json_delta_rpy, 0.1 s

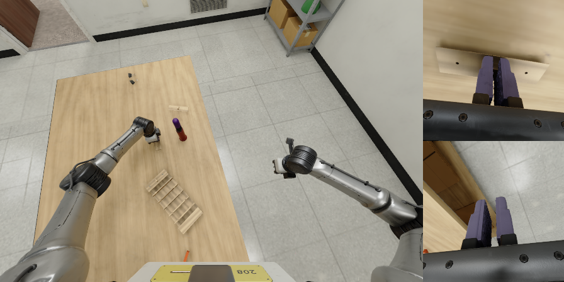R 342 -299 951, 1 0 -100, 0 -100 0, 10. L 554 330 787, 0 0 -100, 96 28 0, 7. Base. Head 0 69. Camera 216 0 1612, 37 0 -93, 0 -100 0

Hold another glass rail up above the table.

{"left": {"position": {"x": -2.6, "y": 4.6, "z": 12.3}, "rotation": {"roll": 0.0, "pitch": 0.0, "yaw": -2.5}, "grip": 0.00}}
